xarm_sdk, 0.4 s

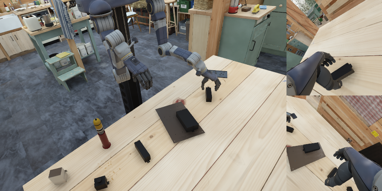R 443 -270 1083, 0 0 -100, 98 18 0, 81, tips 15 -1 125, 21 95 126, 4 95 126, -13 96 122, -28 96 106. L 564 185 837, 0 0 -100, -81 -58 0, 65, tips 15 -7 124, 21 -86 125, 4 -87 125, -13 -87 122, -27 -90 109. Base. Camera 1007 -695 1562, -63 47 -62, 66 74 -12
right.set_servo_cartesian([442.5, -269.7, 1083.4, -179.9, -0.2, 100.1])
right.set_gripper_position(721)
right.move_thumb(15.3, -1.5, 124.5)
right.move_index(21.2, 95.1, 125.8)
right.move_middle(3.8, 94.8, 125.9)
right.move_ring(-12.5, 95.8, 121.9)
right.move_little(-27.6, 96.4, 106.4)
left.set_servo_cartesian([564.4, 184.6, 837.1, 179.9, 0.0, -54.5])
left.set_gripper_position(571)
left.move_thumb(14.7, -7.1, 124.1)
left.move_index(21.4, -86.4, 125.1)
left.move_middle(3.9, -86.9, 124.9)
left.move_ring(-12.9, -87.4, 121.9)
left.move_little(-27.4, -89.7, 109.1)
base.move(0.0, 0.0, 0.0)

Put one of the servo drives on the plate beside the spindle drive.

right.set_servo_cartesian([442.7, -269.6, 1083.3, -179.9, -0.2, 100.1])
right.set_gripper_position(720)
right.move_thumb(15.3, -1.4, 124.5)
right.move_index(21.2, 95.8, 125.8)
right.move_middle(3.9, 95.6, 125.8)
right.move_ring(-12.5, 96.6, 121.8)
right.move_little(-28.3, 96.9, 106.3)
left.set_servo_cartesian([564.5, 183.4, 799.0, 180.0, 0.0, -54.5])
left.set_gripper_position(574)
left.move_thumb(14.8, -7.8, 124.0)
left.move_index(21.3, -86.6, 125.1)
left.move_middle(4.0, -86.7, 125.0)
left.move_ring(-12.8, -87.6, 121.9)
left.move_little(-27.5, -89.7, 109.1)
